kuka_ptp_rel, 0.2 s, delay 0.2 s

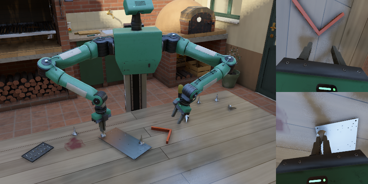R joints 80 56 -110 116 -109 68 27, 471 -274 827, 0 0 -100, -61 79 0, 7. L joints 67 53 -90 112 87 -68 -14, 469 184 853, -16 -30 -94, -92 -30 25, 56. Torso joints 674. Base. Camera 1727 -216 1637, -90 12 -42, 14 99 -2

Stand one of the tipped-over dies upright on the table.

R: GRIP(0.0)
L: PTP_REL {A1 -2.79, A2 7.09, A3 0.98, A4 1.47, A5 2.86, A6 3.88, A7 4.13}
